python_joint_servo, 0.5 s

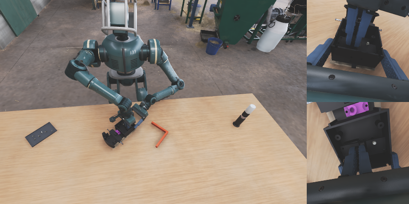R joints 109 5 -126 79 -63 62 114, 494 -9 48, 1 0 -100, -80 -60 -1, 7. L joints 26 38 -53 117 -154 29 18, 466 8 46, 61 -73 -31, -77 -64 0, 93. Torso joints 284. Base. Camera 1002 27 863, -64 15 -75, 15 99 6
right.servo_j([1.894, 0.081, -2.194, 1.380, -1.094, 1.087, 1.996])
right.gripper.move(0.007)
left.servo_j([0.455, 0.665, -0.931, 2.048, -2.684, 0.498, 0.319])
left.gripper.move(0.093)
torso.move(0.284)
base.move(0.000, 0.000, 0.000)

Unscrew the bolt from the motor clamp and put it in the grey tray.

right.servo_j([1.895, 0.065, -2.186, 1.396, -1.095, 1.089, 1.984])
right.gripper.move(0.000)
left.servo_j([0.468, 0.664, -0.941, 2.041, -2.671, 0.494, 0.312])
left.gripper.move(0.084)
